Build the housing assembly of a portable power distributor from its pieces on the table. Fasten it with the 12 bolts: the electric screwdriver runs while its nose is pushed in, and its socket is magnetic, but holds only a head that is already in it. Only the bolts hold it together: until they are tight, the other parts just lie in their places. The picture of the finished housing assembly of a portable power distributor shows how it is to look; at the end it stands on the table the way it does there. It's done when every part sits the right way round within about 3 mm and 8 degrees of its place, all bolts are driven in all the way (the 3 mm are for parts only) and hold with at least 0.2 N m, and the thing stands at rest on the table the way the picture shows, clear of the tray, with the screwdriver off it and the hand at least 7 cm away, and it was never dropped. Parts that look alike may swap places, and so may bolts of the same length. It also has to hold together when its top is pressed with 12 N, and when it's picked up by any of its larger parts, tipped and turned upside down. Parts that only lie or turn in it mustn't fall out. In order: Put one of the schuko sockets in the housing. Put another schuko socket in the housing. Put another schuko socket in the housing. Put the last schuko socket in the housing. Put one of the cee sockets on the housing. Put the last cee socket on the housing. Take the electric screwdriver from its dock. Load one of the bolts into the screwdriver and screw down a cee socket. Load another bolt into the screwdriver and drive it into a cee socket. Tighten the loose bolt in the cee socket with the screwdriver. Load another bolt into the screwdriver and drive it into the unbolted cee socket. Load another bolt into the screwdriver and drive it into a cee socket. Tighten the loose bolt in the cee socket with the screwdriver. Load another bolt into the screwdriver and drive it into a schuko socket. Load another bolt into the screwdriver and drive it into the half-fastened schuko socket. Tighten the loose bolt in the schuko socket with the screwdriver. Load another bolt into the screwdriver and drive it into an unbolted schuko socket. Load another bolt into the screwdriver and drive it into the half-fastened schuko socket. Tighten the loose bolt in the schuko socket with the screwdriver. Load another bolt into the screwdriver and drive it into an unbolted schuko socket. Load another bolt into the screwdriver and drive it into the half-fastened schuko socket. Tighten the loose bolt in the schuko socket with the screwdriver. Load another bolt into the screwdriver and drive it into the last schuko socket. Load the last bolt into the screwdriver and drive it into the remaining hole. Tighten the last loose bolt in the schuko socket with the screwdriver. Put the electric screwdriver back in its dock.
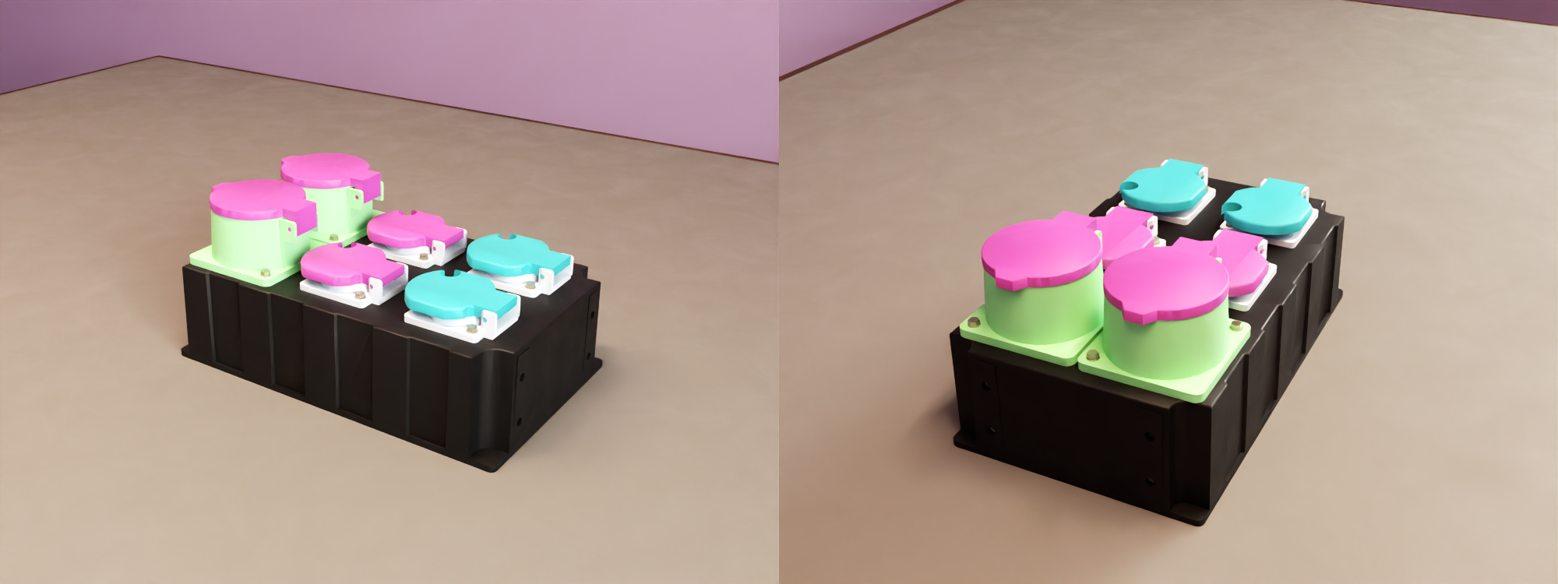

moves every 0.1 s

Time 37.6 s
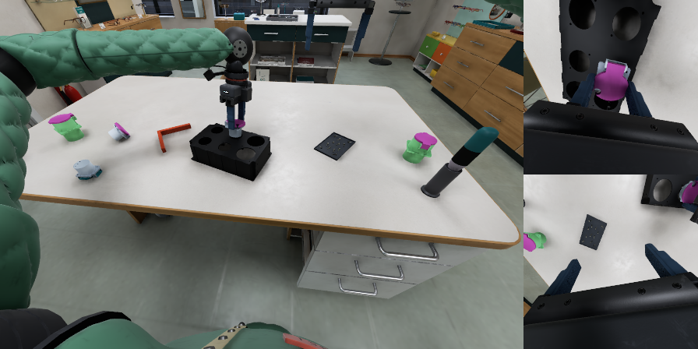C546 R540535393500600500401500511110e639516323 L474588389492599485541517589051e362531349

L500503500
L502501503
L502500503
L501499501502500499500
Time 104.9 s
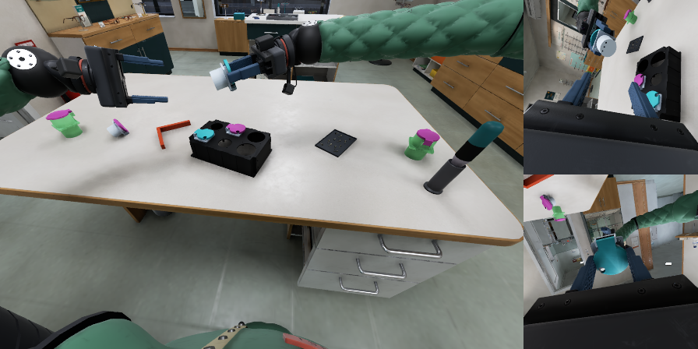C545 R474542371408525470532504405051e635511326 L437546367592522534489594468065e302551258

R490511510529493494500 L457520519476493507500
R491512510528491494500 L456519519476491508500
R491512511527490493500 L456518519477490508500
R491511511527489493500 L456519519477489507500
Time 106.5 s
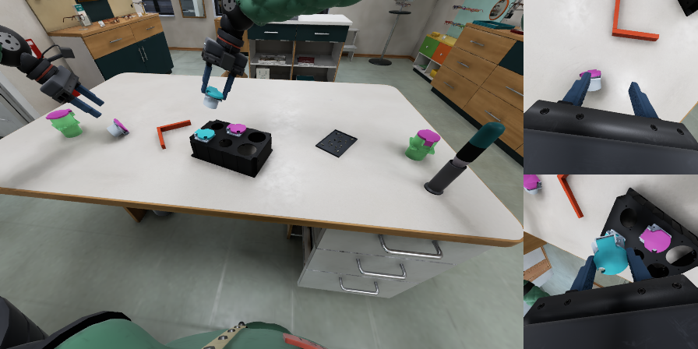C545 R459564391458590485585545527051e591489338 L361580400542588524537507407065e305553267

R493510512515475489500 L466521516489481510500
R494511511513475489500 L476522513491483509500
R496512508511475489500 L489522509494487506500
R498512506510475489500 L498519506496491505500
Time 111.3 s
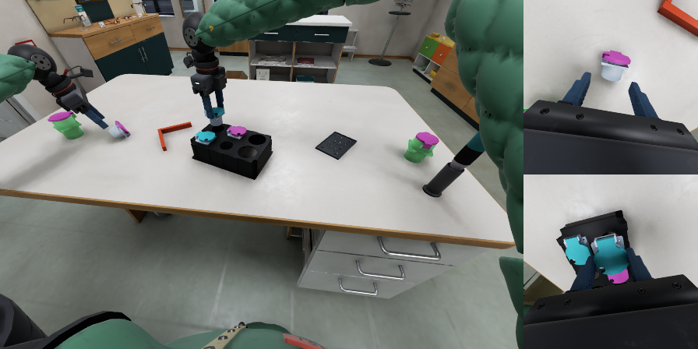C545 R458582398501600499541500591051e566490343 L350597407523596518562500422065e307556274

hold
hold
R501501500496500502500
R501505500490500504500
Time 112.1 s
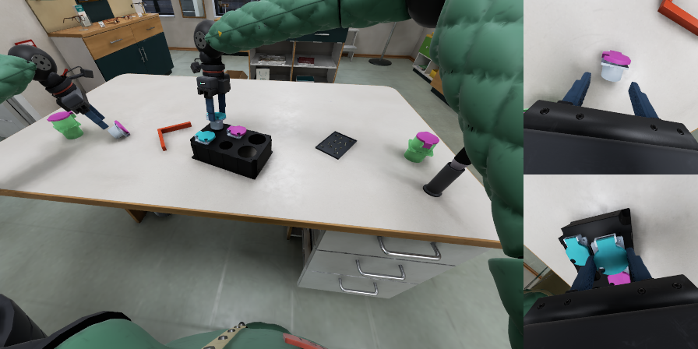C546 R458586398496598483540517590051e569500347 L350596406523596518562500422065e307556274

hold
hold
hold
hold
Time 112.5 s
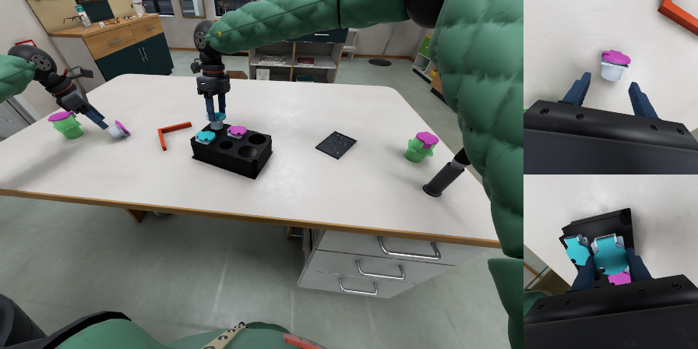C545 R458586398496598483540517590051e569500348 L350596407523596518562500422065e307556274

hold
hold
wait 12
R501500499
R501502499
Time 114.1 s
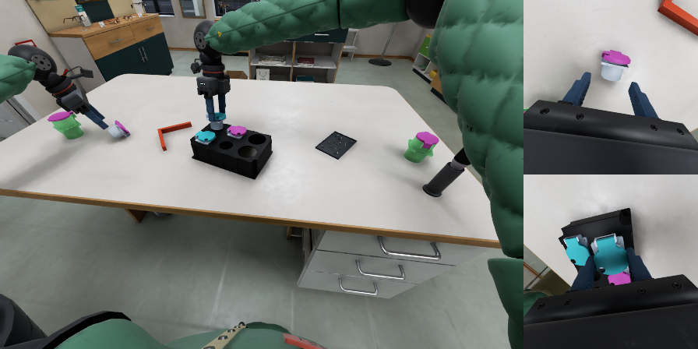C545 R458587398496598483540517590051e569500348 L350596407523596518562500422065e307556274

R501502500
R502500502
R502499502501500500500
R502500501503500499500
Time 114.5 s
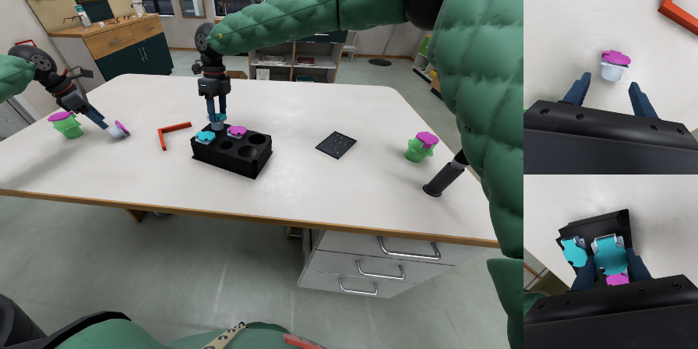C545 R458588399496599483540517590051e569501348 L350596406523596518562500422065e307556274

R501501499505500498500
R500501498507500497500
R500501497508500497500
R500501497508500497500
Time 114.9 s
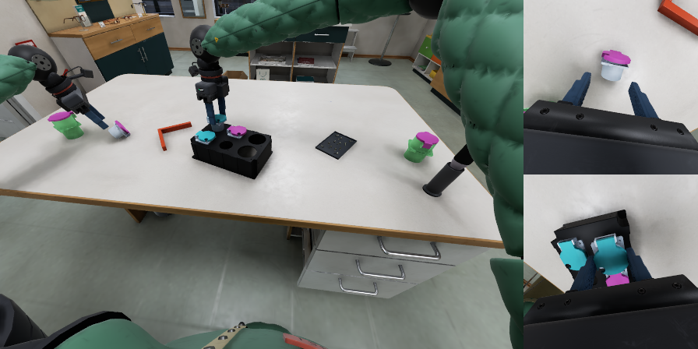C545 R458589399500600492541507591051e567497346 L350596407523596518562500422065e307556274

R500502497507501497500
R500502497505501497500
R500503498
R500503499
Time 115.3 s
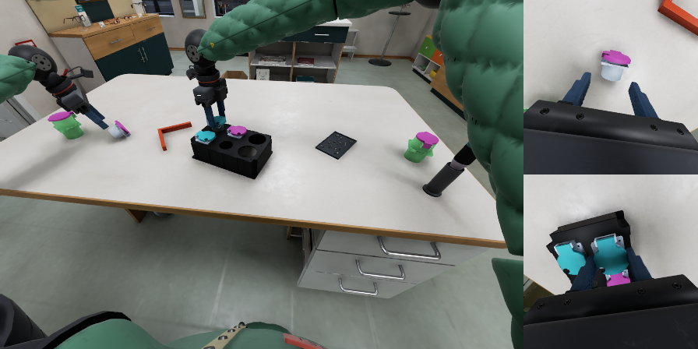C545 R458591398503600499542499591051e564494345 L350597407523596518562500422065e307556274

R501503499
R501503499
R500503498
R500504498e492507504
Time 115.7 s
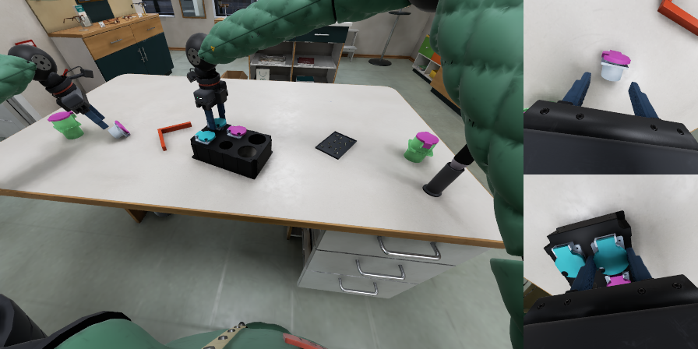C545 R458592398503600499542499591051e564495345 L350596407523596518562500422065e307556274

R501504499
R501504499
R501504499
R501503499
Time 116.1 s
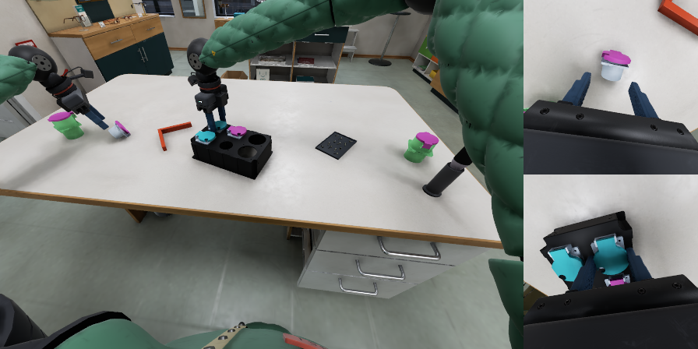C545 R458595398503600499542499591051e564496346 L350597407523596518562500422065e307556274

R500503499
R500502499
R501499499
hold
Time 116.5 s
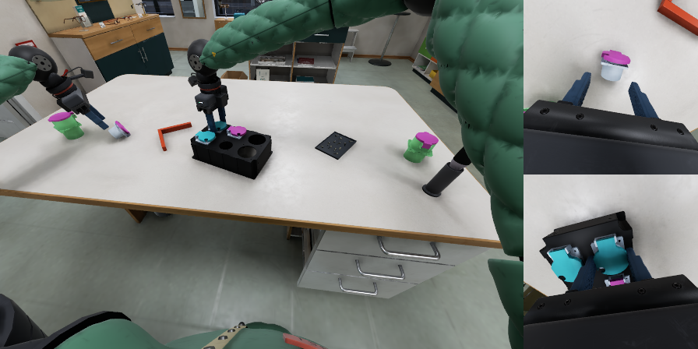C545 R458596398503600499542499591051e564496346 L350597407523596518562500422065e307556275

hold
hold
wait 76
L502501499
L506511501
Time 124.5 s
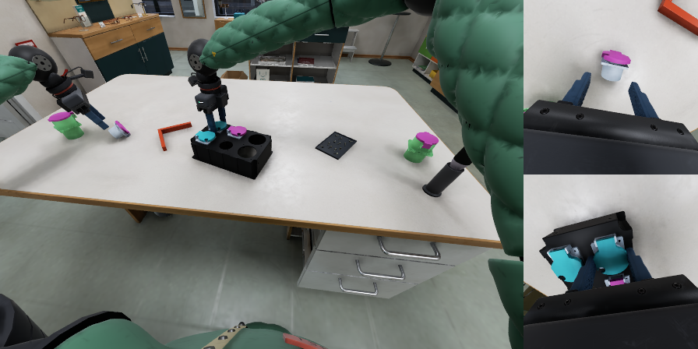C545 R458596398503600499542499591051e564496346 L350597407523596518562500422065e307557274

L509520502
L509524503
L507522503500499500500
L505516503
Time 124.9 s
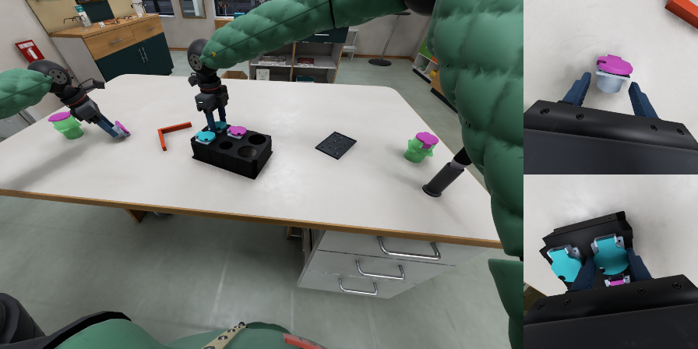C545 R458596398503600499542500591051e564496346 L354607408523596518562500422065e307558276

L503509501
L502503500
hold
hold
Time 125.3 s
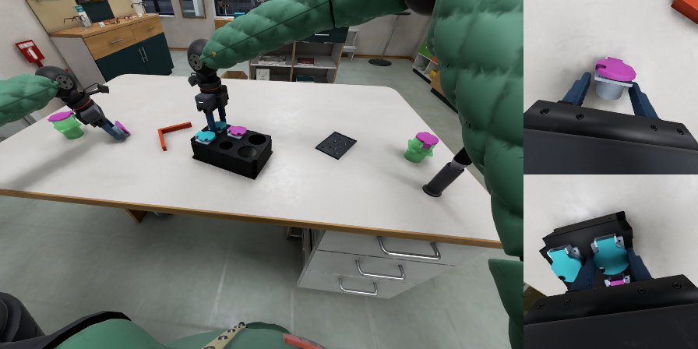C545 R458596398503600499542499591051e564496346 L354610409523596518563500422065e308559277

hold
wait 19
R500498499500500500514 L501498499501500501460
R500498499500500500511 L501498499501500501460
L500498499500500500460
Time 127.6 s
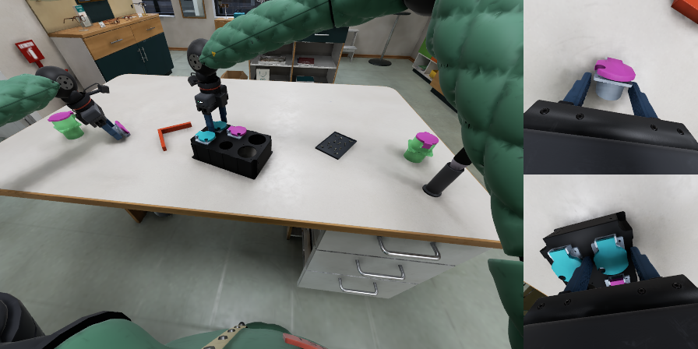C545 R458596398503600499542500591065e563496346 L355610409522596519563501422064e307559277

R501499499 L500498499500500500460
L501498499500500500460
L501498499500500500490
R501492498 L501493499500500500490
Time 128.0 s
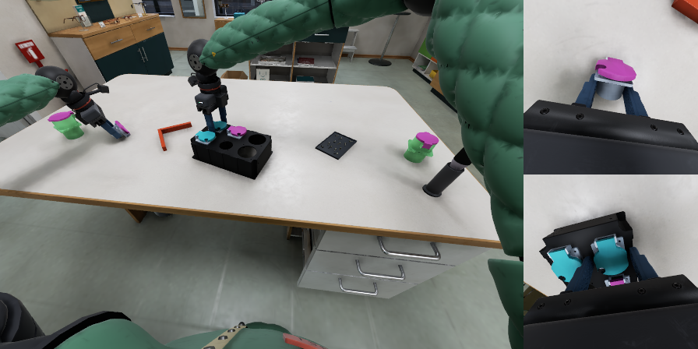C545 R458596398503600499542500591062e564496346 L354610409522596519563501422043e308559277

R501481498501499501500 L502481498500501499490
R503469496501498503510 L507469496500503498500
R507461491501498506500 L514464492500505497500
R511457485501497509500 L525465489499507497500
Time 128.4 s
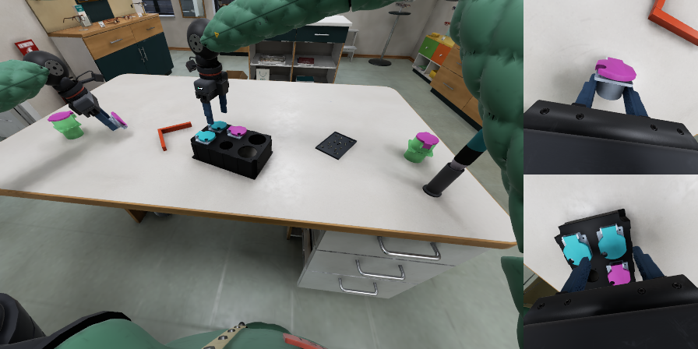C546 R459585396499600500540500592072e570492343 L357600407525595518560499420043e308558276

R514457479501496512500e538490490 L535470485499508496500
R516458475502495513500 L543475483500509495500
R518458474503495514500 L545478481500509495500
R518460474502494514500 L545479480500509495500
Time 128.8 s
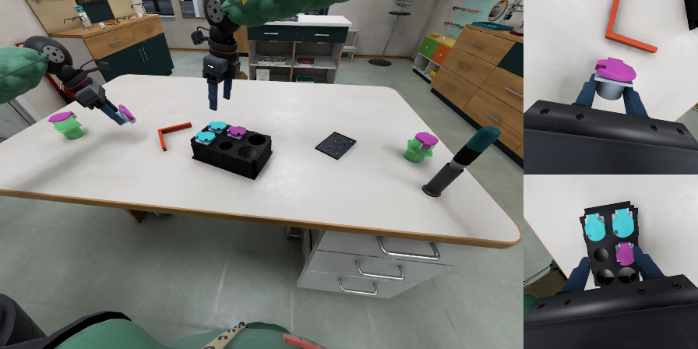C545 R465568387481598503533504594072e590486336 L373590401533594514549496413043e308557278

R518459474502494514500 L546479480500510494500
R517460474503495514500 L546479480500510494500
R517458473503495514500e543505483 L547479479500509494500e504500511
R518457473503495514500 L547478478501509494500
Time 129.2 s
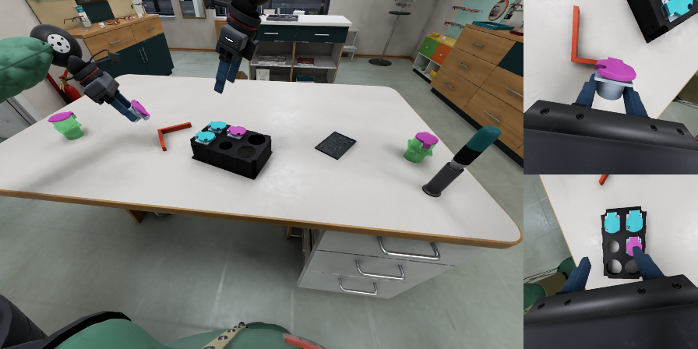C545 R472548375459591505523505597072e611486328 L395580391543590508535492407043e308557280

R519457473504495514500 L547477479501509494500
R518459474504495514500 L547478480501509494500
R516461475504495514500 L548478480501509493500
R510470478504496513500e527514488 L546478480501509493500
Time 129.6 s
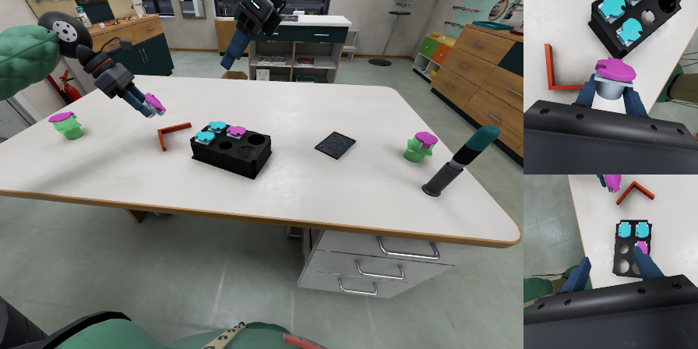C545 R479532365441580507516503599072e629490319 L414571383551586504521491403043e310557286

R502481483504496512500 L546479480501509494500e508502521
R493494490504497510500 L545479480502508494500
R488506496503498507500 L545479480502508493500
R487509500501498504500 L546479480502509493500
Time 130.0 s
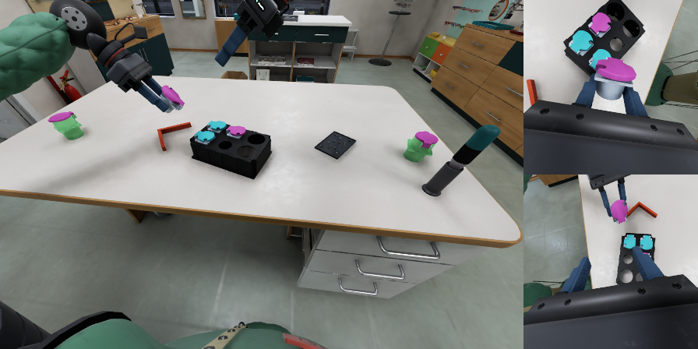C545 R475531362431572509512499599072e634494318 L433563375559581499509493401043e313558294

R491508500500499502500 L547478480502509493500
R495504499 L547478479502508493500
R499500498501500501500 L546478479502508493500e515501527
L544477480503508493500
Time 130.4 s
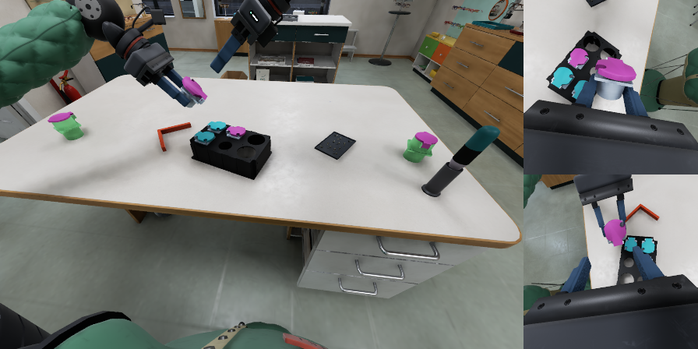C545 R473533362430571508511499599072e633496320 L451556368565576494497495400043e318559304

L540477484503507494500
L533479488502505495500
L525479492501504496500
L518483495501503497500
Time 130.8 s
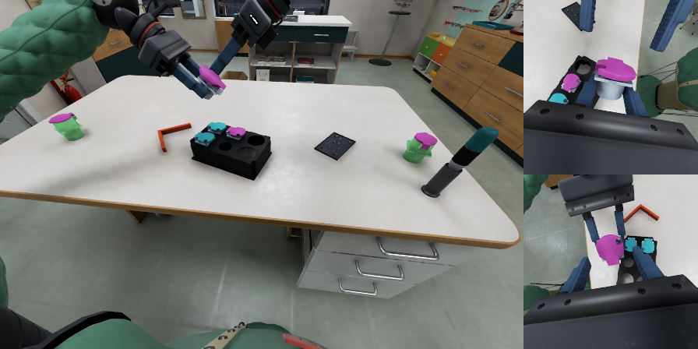C545 R473534362430571509511499599072e632496320 L465547362570571491488499401043e325560315

L511488497
L506492498
hold
hold
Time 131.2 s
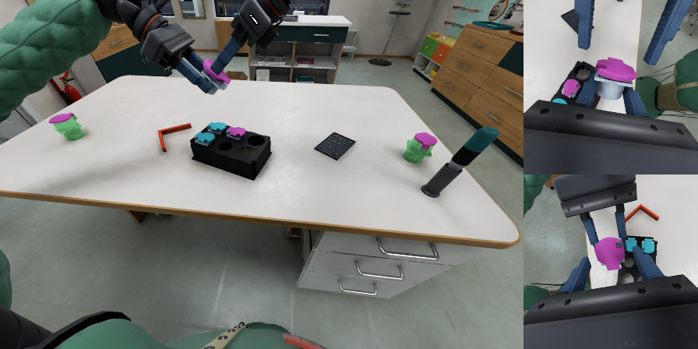C545 R473534362430571509511499599072e632496320 L468545362571570491487500401043e327559318

R501499499
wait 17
R500500498
R497503498
R494507498499501500500
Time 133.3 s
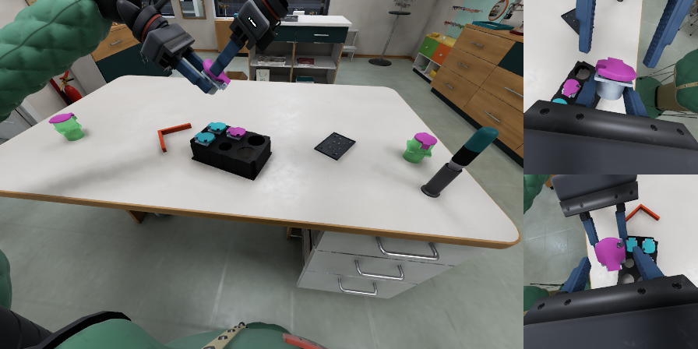C545 R472535362430571509511499599072e632496320 L468545362571570491487500401043e327559318

R493508499499501499500
R494507500
R495505500
R496504499
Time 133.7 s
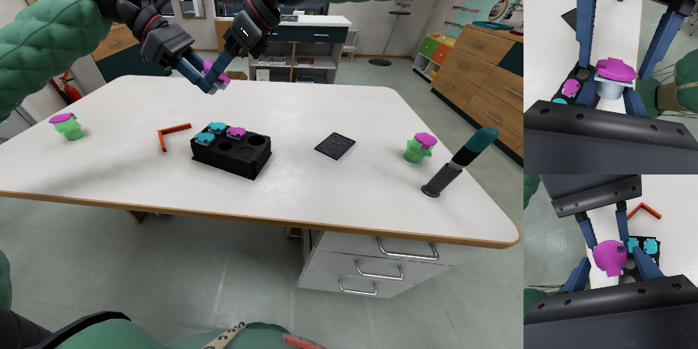C545 R469538362431571508512500599072e629495322 L468545362571570491487500401043e327559318

hold
hold
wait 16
R501499499500500500460
R501499499500500500460
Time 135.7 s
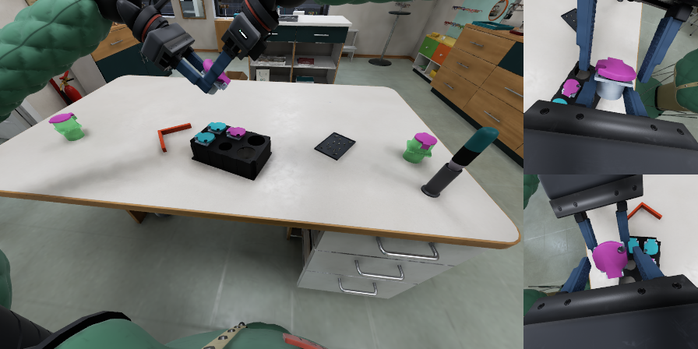C545 R469539362431571508512500599072e628495323 L468545362571570491487500401043e327559318

R501499498500500500460
R501498498500500500460
R500498498500500500490
R500498499500500500490
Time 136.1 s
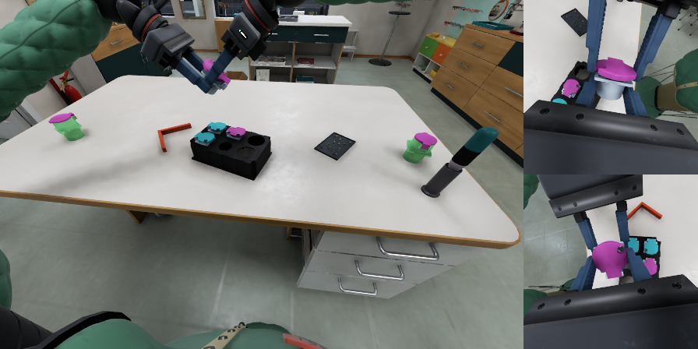C545 R469539362431572508512500599051e628495323 L467545362571570491487500401042e327559318

R501499499500500500490
hold
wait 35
L501498499500500500523
hold
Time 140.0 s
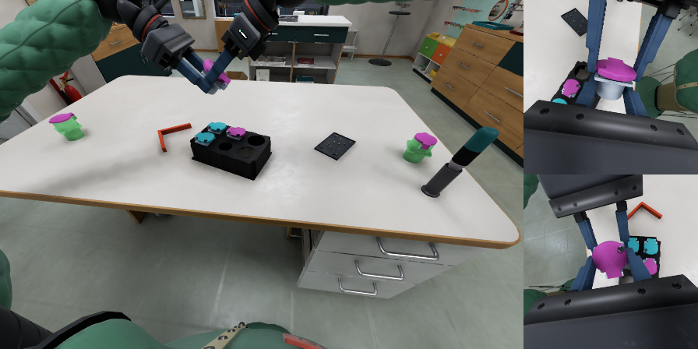C545 R469539362431572508512500599051e628495323 L468545362571570491487499401043e327559318

hold
hold
hold
hold
R504495498501499500500 L496494499
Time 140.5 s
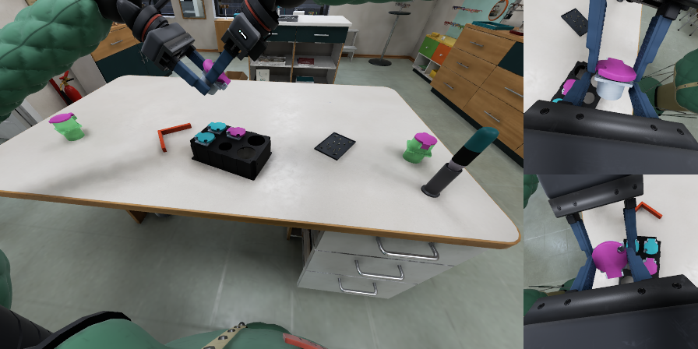C545 R469539362431572508512500599051e628495323 L467545362571570490487499401065e327559318

R511489497503497499500 L487487501499499500500e495495494
R514487498507493497500e506508498 L477483503496496502519
R513491499511488495500 L468484505492492504500
R507498501514483492500 L461490509489487506500
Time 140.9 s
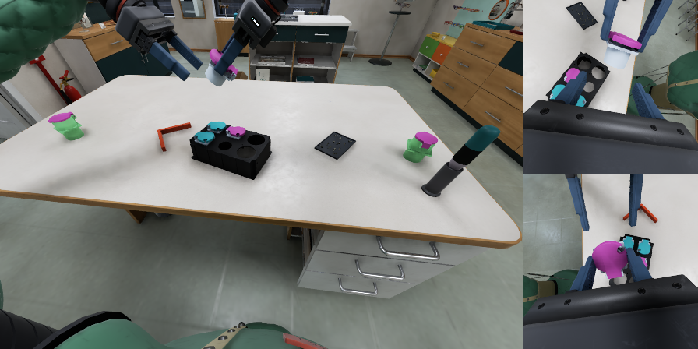C545 R474535362434575508498487599051e631496321 L456538365569572491496491400084e323554312

R502511503516479490500 L456503512485482508500
R497514505517477490500e485512517 L454508514482478509500
R496516505517476490500 L455511514482477509500
R497517505517475490500 L454511514482477510500
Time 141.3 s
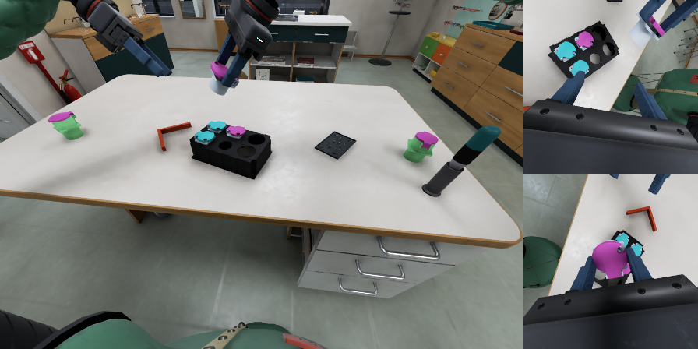C545 R473541364443582506462467586051e626500326 L436542371562578492530468410084e317552302

R497516504516475490500 L454512513483477510500
R497516505515474490500e481510517 L454512514484476510500
R497517505514474490500 L453512515484475509500
R497517504513474490500 L454512514485475509500
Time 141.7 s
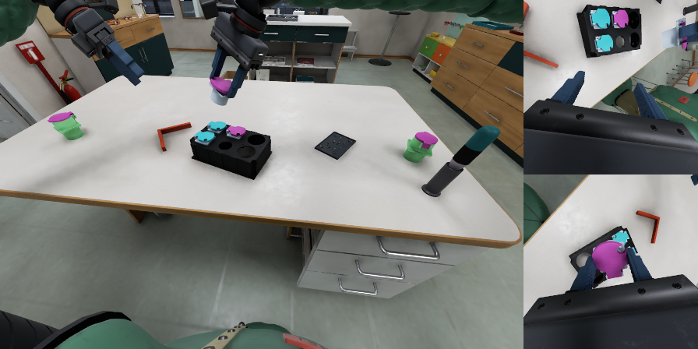C545 R471549367454589505428460557051e620503333 L416548377554584493563454437084e313552293

R497517504513473491500 L454513514486475509500
R497516504512472491500e479510515 L453513514486474509500
R497517504511472490500 L453513514487473509500
R496516504510472490500 L454512514488474509500
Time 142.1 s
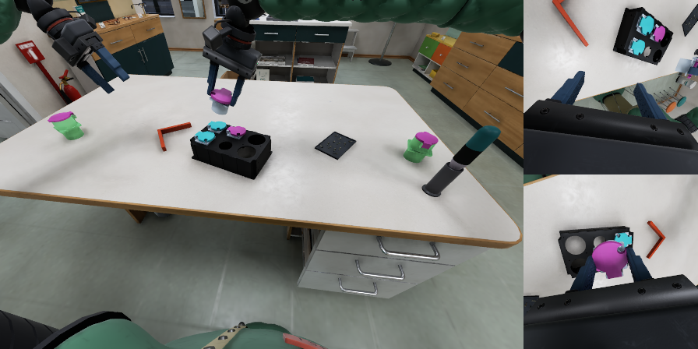C545 R470557369465594504408465516051e613507338 L396554384546589495586454476084e310552287

R496517505509471490500 L453512514488473510500
R497516505509470491500e477510514 L453512515488473509500
R497516505508471491500 L454512515490473509500
R497515504507471491500 L453512514491472509500
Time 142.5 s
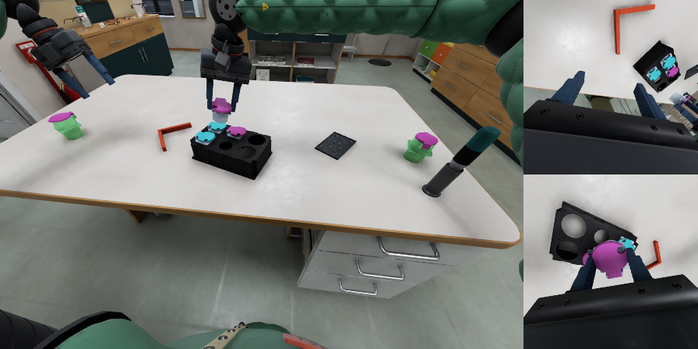C545 R468564371476597502406477476051e605510343 L378559390537593495592463514084e309552284

R497516504505470491500 L453512514491471509500
R498516504504470491500e477511511 L453512515491471508500
R499517503504470491500 L454512515492472508500e501499504
R500516502503470492500 L454512514493472508500
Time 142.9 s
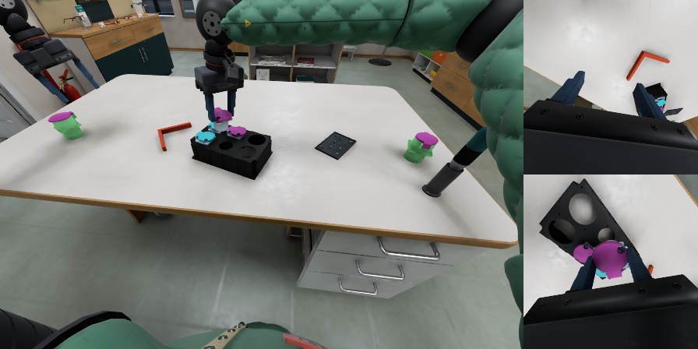C546 R467572373488599501423491436051e597514346 L357566396528596496581478555084e309552283

R502517500502470492500 L453511514494471509500
R503519498501474493500 L454513515495471509500
R502516499501480494500 L455512515496471508500
R502513499501486496500 L453512515496471508500
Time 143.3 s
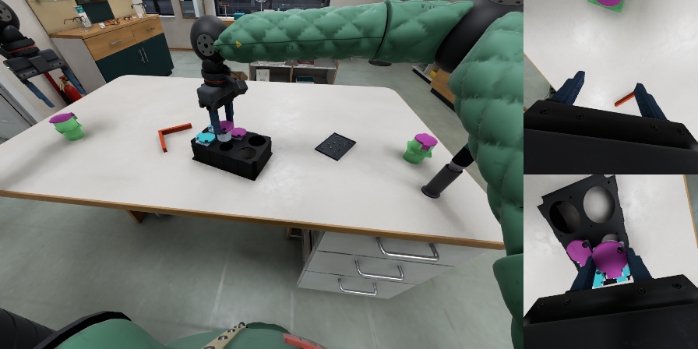C545 R468582374500600500455500411051e593519349 L334573403517599498546494589084e309553283

R501509499500492498500 L453512514497471508500
R501504499 L455512514498471508500
L454512515499470508500e506500515
L461513514499472507500
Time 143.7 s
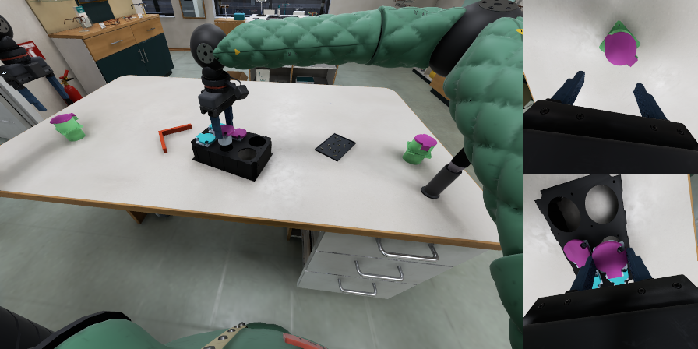C546 R468584373501600500459500409051e592521350 L317579409508600499510500599084e311555286

L469516511500474507500
R501500499 L480520507500479506500
L490520504501485504500
L497516501501491503500
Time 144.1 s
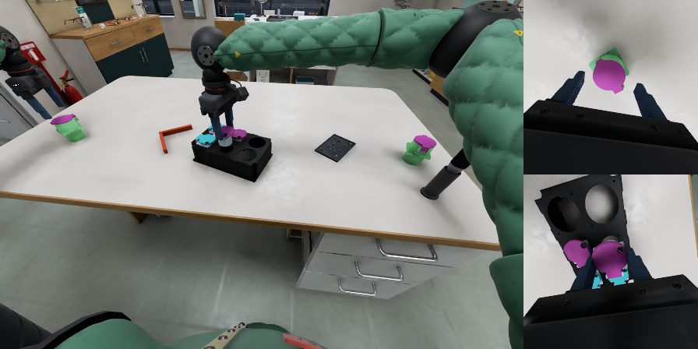C546 R468586374501600500459500409051e592521350 L307589413501600500478501598084e311557288

L500510499
L501504499501499501500
hold
L502498499500500500500
